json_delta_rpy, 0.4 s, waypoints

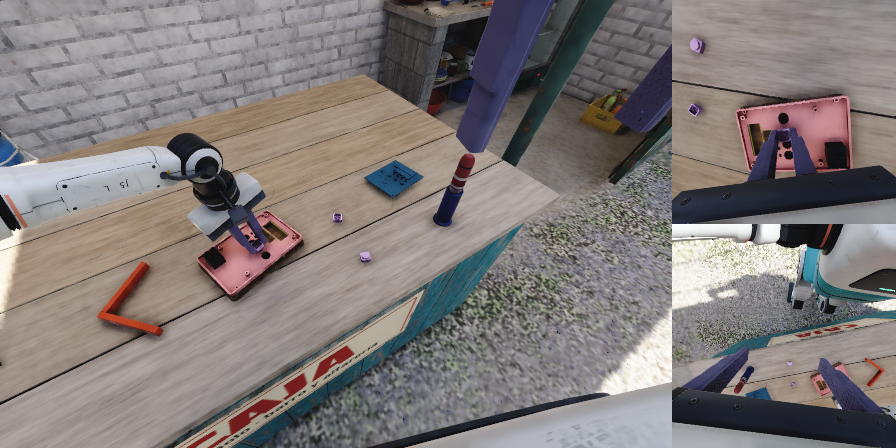R 303 -217 450, 1 0 -100, 1 100 0, 128. L 558 87 45, 10 -14 -99, -59 79 -17, 22. Base. Camera 146 -15 557, 64 -13 -76, -20 -98 0

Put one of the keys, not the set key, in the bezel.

{"right": {"position": {"x": -0.2, "y": 0.0, "z": 0.1}}, "left": {"position": {"x": -1.2, "y": 1.0, "z": -4.7}, "rotation": {"roll": 0.0, "pitch": -0.2, "yaw": 0.0}, "grip": 0.00}, "base": {"forward": -0.2, "left": 0.0, "turn_left": 0.0}}
